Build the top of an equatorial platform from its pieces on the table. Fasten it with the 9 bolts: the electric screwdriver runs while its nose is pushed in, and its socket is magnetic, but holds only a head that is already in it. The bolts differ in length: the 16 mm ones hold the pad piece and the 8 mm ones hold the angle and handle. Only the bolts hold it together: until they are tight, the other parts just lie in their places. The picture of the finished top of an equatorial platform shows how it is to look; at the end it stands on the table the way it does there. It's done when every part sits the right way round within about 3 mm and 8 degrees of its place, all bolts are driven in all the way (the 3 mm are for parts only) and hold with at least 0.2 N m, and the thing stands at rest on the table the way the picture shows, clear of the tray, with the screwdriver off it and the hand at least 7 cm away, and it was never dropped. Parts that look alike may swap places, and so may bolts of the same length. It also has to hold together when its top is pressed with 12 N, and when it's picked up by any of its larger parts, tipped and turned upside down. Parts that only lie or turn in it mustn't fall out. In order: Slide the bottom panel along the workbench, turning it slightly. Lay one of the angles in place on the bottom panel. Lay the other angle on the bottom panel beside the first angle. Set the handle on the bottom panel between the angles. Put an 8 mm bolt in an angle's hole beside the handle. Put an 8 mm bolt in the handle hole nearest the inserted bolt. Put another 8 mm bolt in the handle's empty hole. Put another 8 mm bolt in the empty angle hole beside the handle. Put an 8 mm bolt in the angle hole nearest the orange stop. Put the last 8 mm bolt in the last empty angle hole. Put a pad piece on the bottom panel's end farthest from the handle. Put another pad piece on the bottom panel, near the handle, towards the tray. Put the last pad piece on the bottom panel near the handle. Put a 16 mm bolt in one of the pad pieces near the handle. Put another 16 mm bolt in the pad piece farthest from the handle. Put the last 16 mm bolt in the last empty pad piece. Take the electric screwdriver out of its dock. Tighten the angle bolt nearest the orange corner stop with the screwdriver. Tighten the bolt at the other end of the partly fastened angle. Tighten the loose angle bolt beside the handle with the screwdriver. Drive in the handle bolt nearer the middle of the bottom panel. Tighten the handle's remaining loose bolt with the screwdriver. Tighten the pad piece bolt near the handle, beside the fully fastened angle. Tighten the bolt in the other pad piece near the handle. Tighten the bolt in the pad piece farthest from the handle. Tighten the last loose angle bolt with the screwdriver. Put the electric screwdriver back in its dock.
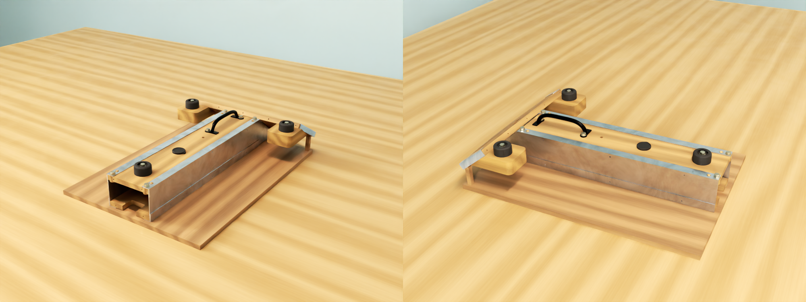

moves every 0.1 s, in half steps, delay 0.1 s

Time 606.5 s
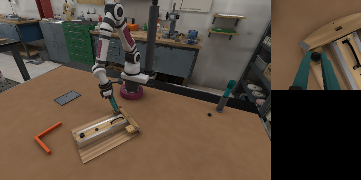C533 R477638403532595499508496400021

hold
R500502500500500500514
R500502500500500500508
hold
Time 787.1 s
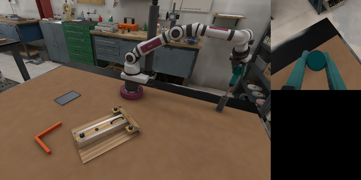C533 R649582424549582528550499414034

R419470475492484499500
R396490474487476501500
R389498480481468505500
R390502484480462507500
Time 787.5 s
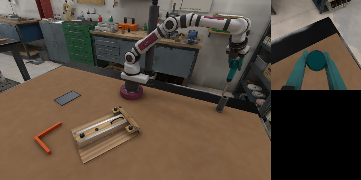C533 R635574420548583528559494419034

R390506484480458507500
R393508481482456507500
R395508477481456509500
R393508470483454510500
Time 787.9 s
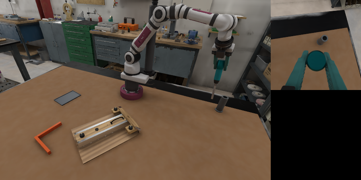C533 R613574416538588528579485440034

R387508465485454511500
R387508465486456512500
R388508468486456514500
R388508466488456514500
